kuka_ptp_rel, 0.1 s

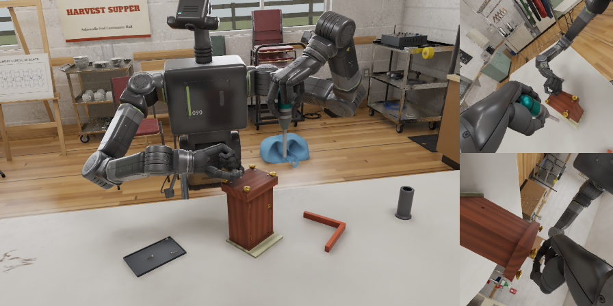R joints 52 27 -45 96 112 -55 -137, 496 54 223, 56 80 -21, -82 58 0, 0, tips 18 41 106, 19 53 107, 6 45 63, -11 43 56, -22 42 51. L joints 89 37 -38 85 103 -102 -27, 482 171 384, 1 -7 -100, -16 98 -7, 28, tips 16 -28 124, 23 -70 126, 7 -71 125, -10 -43 56, -22 -42 51. Torso joints 249. Base. Camera 1332 -71 654, -91 10 -40, 13 99 -5

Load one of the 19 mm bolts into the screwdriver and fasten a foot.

R: PTP_REL {A1 -0.50, A2 -0.11, A3 -0.03, A4 -0.14, A5 -0.19, A6 0.02, A7 -0.80}
L: PTP_REL {A1 0.55, A2 -2.93, A3 -0.89, A4 -1.01, A5 -0.82, A6 0.82, A7 0.48}
L: GRIP(12.4)
